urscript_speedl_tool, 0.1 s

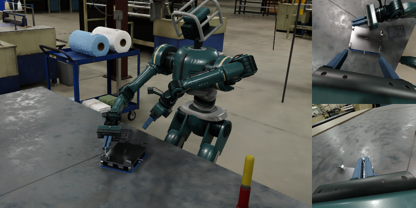R -207 718 1368, -5 34 -94, -100 1 6, 6. L -7 585 1362, -51 83 22, 40 0 92, 90. Base. Camera 816, 1 34 94, 100 -3 0

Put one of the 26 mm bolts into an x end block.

speedl(in_tool([-0.019, -0.002, 0.007, 0.00, 0.00, 0.00]), a=5) # right
rq_move(255) # right
speedl(in_tool([0.000, 0.000, 0.000, 0.00, 0.00, 0.00]), a=5) # left
rq_move(46) # left
set_base([0.000, 0.000, 0.00])
